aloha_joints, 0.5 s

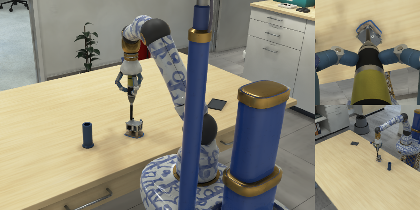R joints -21 30 -40 89 20 68 113, 541 -60 194, 0 -1 -100, -70 -71 1, 29, tips 0 -21 132, 22 12 132, -18 10 132. Torso joints 455. Base. Camera -744 821 884, 70 -56 -43, -61 -79 3
[-0.372, 0.520, -0.693, 1.558, 0.342, 1.189, 1.965, 0.20, 0.000, -0.021, 0.132, 0.022, 0.012, 0.132, -0.018, 0.010, 0.132, 0.455, 0.000, 0.000, 0.000]

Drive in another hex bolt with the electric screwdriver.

[-0.371, 0.528, -0.692, 1.543, 0.343, 1.192, 1.968, 0.10, 0.000, -0.006, 0.121, 0.003, -0.002, 0.118, 0.000, -0.002, 0.118, 0.455, 0.000, 0.000, 0.000]
